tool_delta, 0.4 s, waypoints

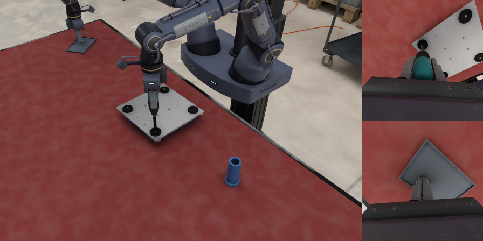R -510 857 1563, 0 100 0, 49 0 -87, 2. L -85 687 861, 0 100 0, -4 0 100, 35. Base. Camera 872, 0 67 74, 100 0 0

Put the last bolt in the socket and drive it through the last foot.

R500499502500500500498 L500499503500500500466 B500501500
